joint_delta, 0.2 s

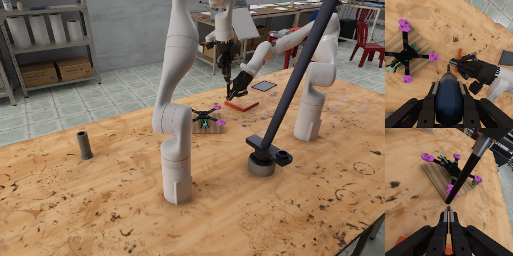R joints -56 76 -68 112 23 39 112, 433 -207 840, -7 79 -61, 87 35 35, 2. L joints 50 32 -3 75 -3 61 -72, 407 -147 1008, 7 -21 -98, 35 -91 22, 34. Camera -542 664 1433, 72 -47 -52, -55 -84 0

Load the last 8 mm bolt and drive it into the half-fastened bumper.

R498499499503502497502498 L500499500502500497500490
